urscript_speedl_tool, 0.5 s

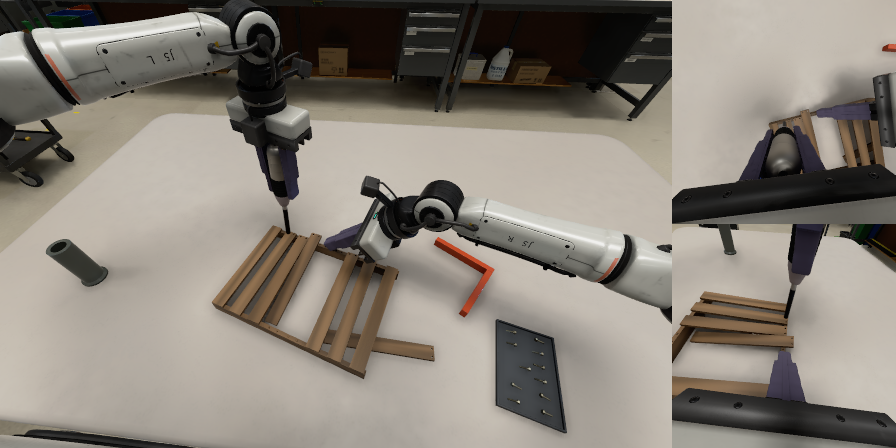R -9 469 367, -62 72 29, 41 -1 91, 0. L -104 350 413, 1 100 4, 87 1 -50, 36. Base. Head 6 48. Camera 510, 0 74 67, 100 0 0

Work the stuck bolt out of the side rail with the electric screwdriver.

speedl(in_tool([0.000, 0.000, 0.000, 0.00, 0.00, 0.00]), a=5) # right
rq_move(255) # right
speedl(in_tool([0.000, 0.000, 0.000, 0.00, 0.00, 0.00]), a=5) # left
rq_move(254) # left
set_base([0.000, 0.000, 0.000])
set_head([0.00, 0.00])
